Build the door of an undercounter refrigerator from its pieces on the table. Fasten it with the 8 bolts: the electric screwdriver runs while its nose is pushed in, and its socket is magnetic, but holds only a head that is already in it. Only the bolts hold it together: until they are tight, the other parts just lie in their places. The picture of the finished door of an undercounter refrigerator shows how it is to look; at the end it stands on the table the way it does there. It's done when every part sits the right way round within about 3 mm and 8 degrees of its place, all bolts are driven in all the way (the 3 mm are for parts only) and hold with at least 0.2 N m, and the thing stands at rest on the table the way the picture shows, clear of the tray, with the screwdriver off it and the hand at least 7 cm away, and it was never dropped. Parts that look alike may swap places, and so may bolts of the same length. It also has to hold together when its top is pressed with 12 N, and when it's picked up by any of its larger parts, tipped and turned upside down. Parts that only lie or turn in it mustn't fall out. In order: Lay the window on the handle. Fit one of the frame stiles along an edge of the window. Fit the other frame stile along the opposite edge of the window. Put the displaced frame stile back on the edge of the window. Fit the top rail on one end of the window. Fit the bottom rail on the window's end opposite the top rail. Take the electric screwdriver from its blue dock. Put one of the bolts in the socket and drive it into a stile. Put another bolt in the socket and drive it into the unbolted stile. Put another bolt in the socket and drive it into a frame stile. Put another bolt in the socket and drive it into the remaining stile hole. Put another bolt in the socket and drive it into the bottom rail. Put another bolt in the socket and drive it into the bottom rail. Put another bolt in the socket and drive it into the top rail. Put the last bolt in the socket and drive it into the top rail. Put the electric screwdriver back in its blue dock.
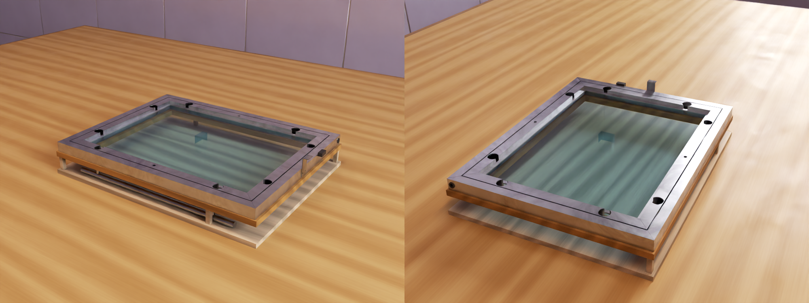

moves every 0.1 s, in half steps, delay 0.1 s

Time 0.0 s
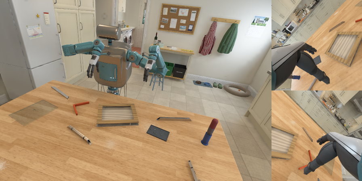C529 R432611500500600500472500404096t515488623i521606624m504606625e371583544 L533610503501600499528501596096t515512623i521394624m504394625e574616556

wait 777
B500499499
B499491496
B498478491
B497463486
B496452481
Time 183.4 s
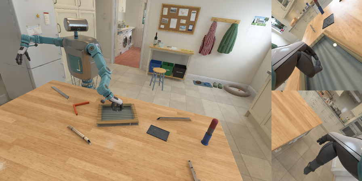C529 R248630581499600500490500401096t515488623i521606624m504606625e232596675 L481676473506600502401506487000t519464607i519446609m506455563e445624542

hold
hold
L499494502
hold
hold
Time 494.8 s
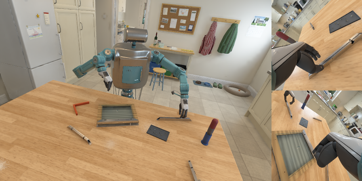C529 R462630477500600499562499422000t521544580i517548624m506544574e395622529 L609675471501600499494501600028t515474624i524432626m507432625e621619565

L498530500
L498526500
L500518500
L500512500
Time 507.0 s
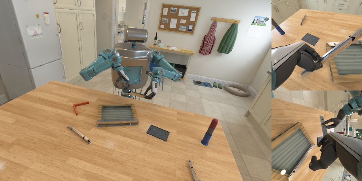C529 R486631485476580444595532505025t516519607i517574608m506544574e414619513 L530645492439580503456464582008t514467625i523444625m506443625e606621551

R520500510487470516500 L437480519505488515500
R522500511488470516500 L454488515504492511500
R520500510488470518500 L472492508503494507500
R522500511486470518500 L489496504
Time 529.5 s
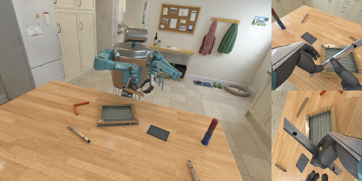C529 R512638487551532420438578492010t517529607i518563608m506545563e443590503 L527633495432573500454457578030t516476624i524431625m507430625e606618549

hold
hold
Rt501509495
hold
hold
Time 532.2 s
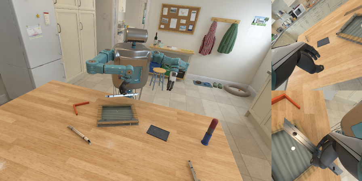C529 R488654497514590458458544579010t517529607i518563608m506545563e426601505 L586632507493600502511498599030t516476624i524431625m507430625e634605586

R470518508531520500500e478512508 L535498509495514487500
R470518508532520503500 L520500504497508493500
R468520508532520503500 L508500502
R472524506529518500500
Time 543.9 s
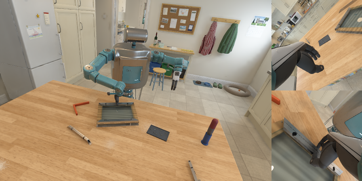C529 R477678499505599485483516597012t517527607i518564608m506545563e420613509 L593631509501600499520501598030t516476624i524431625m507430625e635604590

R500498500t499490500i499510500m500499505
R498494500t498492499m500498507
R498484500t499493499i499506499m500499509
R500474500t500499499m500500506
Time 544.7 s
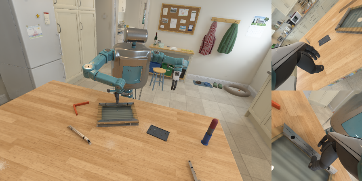C529 R477669498505599485483516597025t517519606i516574607m506544573e419609509 L593631509501600499520501598030t516476624i524431625m507430625e635604590

R500486500
R500494500
hold
R500500500
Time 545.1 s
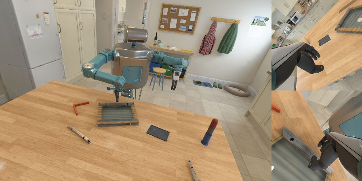C529 R476667499505599485483516597025t517519606i516575607m506544574e419608509 L593631509501600499520501598030t516476624i524431625m507430625e635604590

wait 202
R500498500 L502504500
L504512501e500518500
R500498500 L502520500e499534494
L500528500e500544490
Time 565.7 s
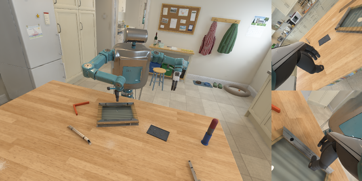C529 R476666499505599485483516597025t517519606i516575607m506544574e418609508 L593635509501600499520501598030t516476624i524431625m507430625e635607590

L500532498e502548490
L500536500e502550490
L500538500e502550490
L500538500e502550490
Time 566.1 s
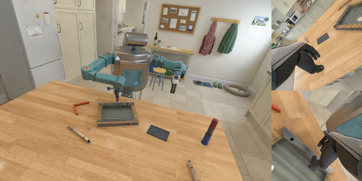C529 R476666499505599485483516597025t517519606i516575607m506544574e417614505 L593643509501600499520501598030t516476624i524431625m507430625e636618588

L500536500e502548492
R500500500 L500532502e502542492
L500524502e501534494
R500502500 L500518502e499528494
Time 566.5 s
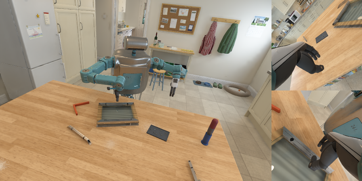C529 R476666499505599485483516597025t517519606i516575607m506544574e416619503 L593648509501600499520501598030t516476624i524431625m507430625e637627587

hold
hold
hold
hold
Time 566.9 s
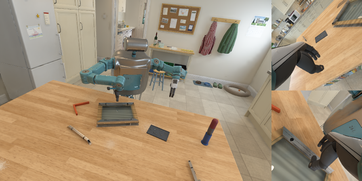C529 R476666499505599485483516597025t517519606i516575607m506544574e416620503 L593649509501600499520501598030t516476624i524431625m507430625e636629586

hold
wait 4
E493498
E470492
E438485
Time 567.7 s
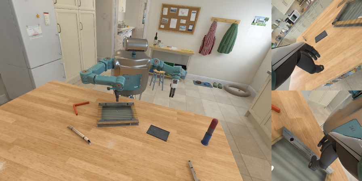C529 R476667499505599485483516597025t517519606i516575607m506544574e416620503 L593649509501600499520501598030t516476624i524431625m507430625e636629586

E409477
E393474
E397475
E421481
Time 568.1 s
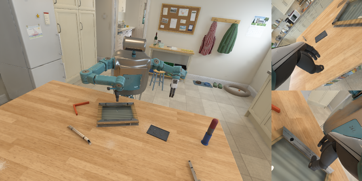C529 R476667499505599485483516597025t517519606i516575607m506544574e416620503 L593649509501600499520501598030t516476624i524431625m507430625e636629586

hold
hold
hold
hold
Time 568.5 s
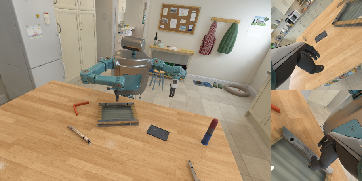C529 R476667499505599485483516597025t517519606i516575607m506544574e416620503 L593649509501600499520501598030t516476624i524431625m507430625e636629586

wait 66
Rt500499503i500503505m500500503
Rt502492512i501512514m499504520
Rt501482517i503523517m499525543
Rt498473513i504525511m500549545
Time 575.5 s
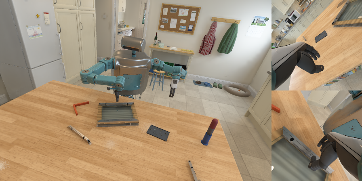C529 R476667499505599485483516597034t518515614i516583618m506544586e416620503 L593649509501600499520501598030t516476624i524431625m507430625e636629586

Rt498477506i505515504m501558530
Rt499486500i505504500m501537509
Rt499494499i504503499m501520500
hold
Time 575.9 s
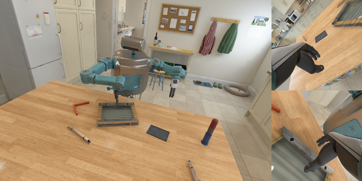C529 R476667499505599485483516597096t516489623i522602625m506600625e416620503 L593649509501600499520501598030t516476624i524431625m507430625e636629586

Rm500505500
hold
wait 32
R499500498500502500500t500510501i500490501m500493500
R500500496498506501500t500516501i500485501m500488500
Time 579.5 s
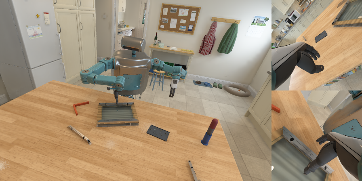C529 R476667499505599485483516597096t515488623i524606624m506606625e416620503 L593649509501600499520501598030t516476624i524431625m507430625e636629586

R500502491497512503500t500515501i500485501m500487500
R498504486496520506500t500512500i500488500m500487500e497490499
R498504479492526508500t500513500i500487500m500487500
R498504475491532508500t500514500i500488500m500488500
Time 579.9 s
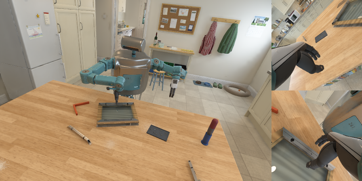C529 R476667496500598482494518598068t515505624i524587625m506590625e416618502 L593649509501600499520501598030t516476624i524431625m507430625e636629586

R499504472491536508500t500513500i500488500m500488500
R496504471492536508500t500510500i500488500m500488500
R495504469491534508500t500509500i500495500m500488500
R495506469491534508500t500502500i500495500m500496500
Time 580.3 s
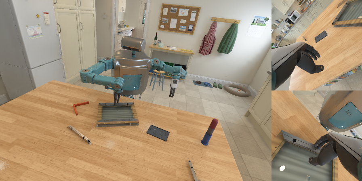C529 R475668489487597477520525595036t515521624i524571625m506573625e416618503 L593649509501600499520501598030t516476624i524431625m507430625e637629586

R496506471491536508500t500502500i500497500m500496500
R496506471491536508500t500499500i500499500m501500500
R498504470491534508500t500507498i500497499m500496499
R498504470491534508500t501514497i499494498m500493498
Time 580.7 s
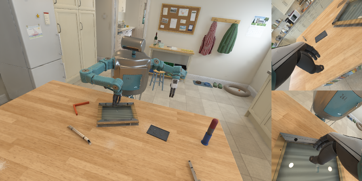C529 R474669484476594476540532586032t515523624i524569625m506571625e416618502 L593649509501600499520501598030t516476624i524431625m507430625e636629586

R496506471491536508500t501516496i499492498m500492498
R496506471491536508500t501511498e502490499
R495506469491534508500t499492503i501504502m500503502
R495504469490534507500t499488503m500505502
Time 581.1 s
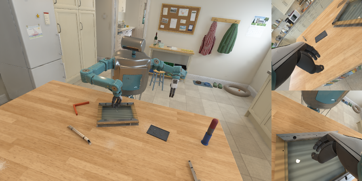C529 R472670477463590478560541569012t516536622i523563624m506564623e417616502 L593649509501600499520501598030t516476624i524431625m507430625e636629586

R494504470492536506500
R494502470491536504500i500502500
R494502470491536504500
R491504469491536504500m500502501
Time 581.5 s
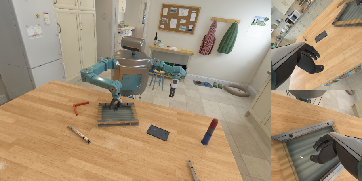C529 R471670472456588483572547551027t515526624i524568625m507568625e417616502 L593649509501600499520501598030t516476624i524431625m507430625e636629586

R492504466491538504500m499501501
R494506466490538502500m499503501
R494506472493538503500m499504501
R493506473493538503500e502494499
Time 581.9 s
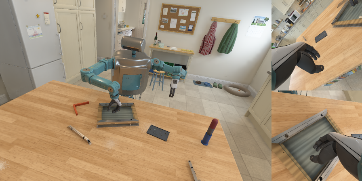C529 R469670466450586491582550527027t515525624i524567625m507567625e418616502 L593649509501600499520501598030t516476624i524431625m507430625e636629586

R489506470491536504500
R487506471491536504500i500502501m499504502
R487506471491536504500
R485506471492536506500i500503501m500504502
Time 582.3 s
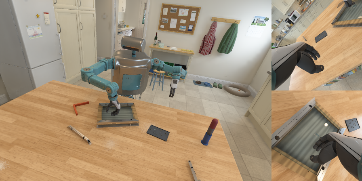C529 R468670460447585500585553501026t515525624i523566625m506567625e418615502 L593649509501600499520501598030t516476624i524431625m507430625e636629586

R485508471493536505500
R485510471493536503500i501504500
R485510470490536502500i501504501m500504501
R482508469490538502500i501505501
